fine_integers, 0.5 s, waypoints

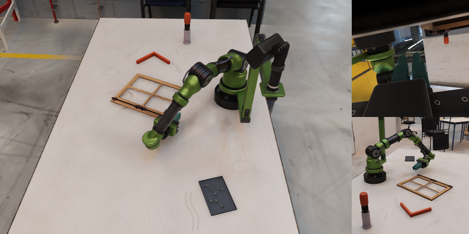R 260 189 56, -41 -89 -23, 91 -42 0, 11. Camera 219 1229 1043, 3 -72 -69, -100 -4 -1
26031,18888,5586,17223,11014,-13603,1108

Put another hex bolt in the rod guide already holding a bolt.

22384,26708,8522,21238,10877,-7935,2208
